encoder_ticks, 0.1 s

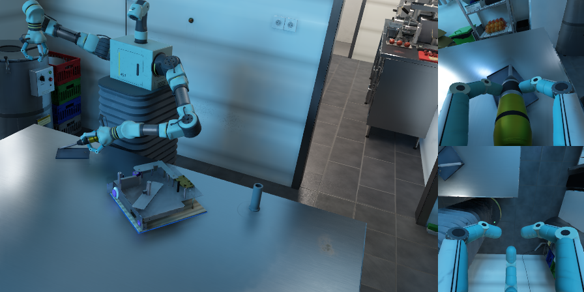R joints 122 70 -89 115 -125 147 -79, 356 -370 348, 0 0 -100, -34 -94 0, 36, tips 0 -26 133, 23 13 133, -22 13 133. L joints 55 49 -89 118 -139 17 -66, 444 23 68, 33 -84 -42, -86 -45 23, 28, tips 0 23 133, 17 -13 131, -21 -6 130. Torso joints 322. Base. Camera 1734 1353 1025, -80 -39 -46, -49 86 11
3437,2840,1031,3361,630,3720,1153,36,0,-26,133,23,13,133,-22,13,133,2677,2604,1039,3394,463,2244,1301,28,0,23,133,17,-13,131,-21,-6,130,322,0,0,2048

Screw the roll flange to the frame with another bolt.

3438,2841,1031,3361,630,3721,1153,36,0,-26,133,23,14,133,-22,13,133,2716,2604,990,3389,449,2214,1238,13,0,7,123,-4,1,112,0,4,114,322,0,0,2048
